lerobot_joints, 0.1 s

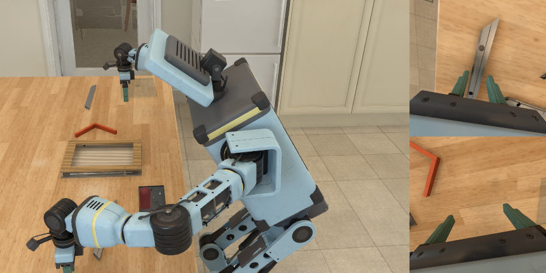R joints 104 76 -59 58 -101 99 -24, 456 -700 121, 0 0 -100, 7 -100 0, 110. L joints 117 51 -93 80 -92 83 31, 587 370 37, 0 0 -100, 3 -100 0, 40. Torso joints 332. Base. Camera 358 1402 1043, -12 -87 -48, -99 12 4
{"right_j1.pos": 103.7, "right_j2.pos": 76.2, "right_j3.pos": -58.6, "right_j4.pos": 58.4, "right_j5.pos": -100.8, "right_j6.pos": 99.4, "right_j7.pos": -23.6, "right_grip.pos": 100, "left_j1.pos": 117.2, "left_j2.pos": 51.1, "left_j3.pos": -92.6, "left_j4.pos": 80.3, "left_j5.pos": -92.1, "left_j6.pos": 82.9, "left_j7.pos": 31.1, "left_grip.pos": 36, "t1.pos": 332.1, "forward.pos": 0.0, "left.pos": 0.0, "turn_left.pos": 0.0}

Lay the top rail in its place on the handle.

{"right_j1.pos": 103.7, "right_j2.pos": 76.2, "right_j3.pos": -58.6, "right_j4.pos": 58.4, "right_j5.pos": -100.8, "right_j6.pos": 99.4, "right_j7.pos": -23.6, "right_grip.pos": 100, "left_j1.pos": 116.1, "left_j2.pos": 50.8, "left_j3.pos": -92.8, "left_j4.pos": 79.8, "left_j5.pos": -92.5, "left_j6.pos": 81.7, "left_j7.pos": 30.9, "left_grip.pos": 36, "t1.pos": 332.1, "forward.pos": 0.0, "left.pos": 0.0, "turn_left.pos": 0.0}
